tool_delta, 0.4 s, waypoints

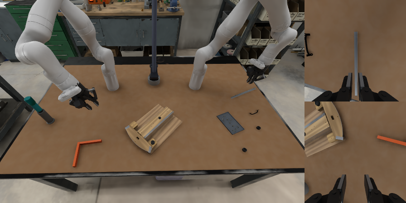R -305 542 443, 30 95 6, -87 30 -39, 33. L 679 622 726, 0 100 0, -40 0 92, 11. Camera 772, 0 76 65, 100 0 0

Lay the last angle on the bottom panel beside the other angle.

R500500500 L422509513500499499500
